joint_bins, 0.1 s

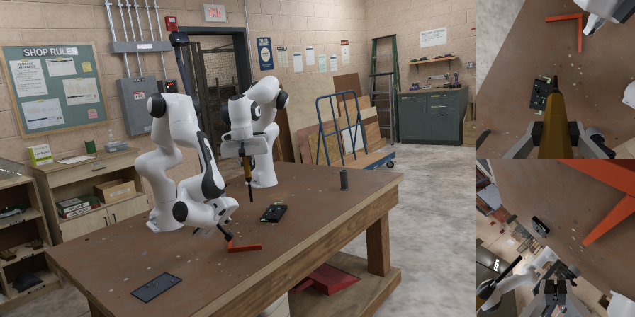R joints 10 26 -28 130 59 84 -31, 483 -345 110, -20 85 -49, -55 -51 -66, 3. L joints 14 36 52 85 -29 73 18, 474 -184 311, 0 1 -100, -77 -63 -1, 28. Camera 1510 -1163 643, -73 66 -21, 69 72 -13

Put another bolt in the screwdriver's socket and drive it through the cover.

129 132 132 127 137 135 153 17 128 128 128 128 128 128 128 0
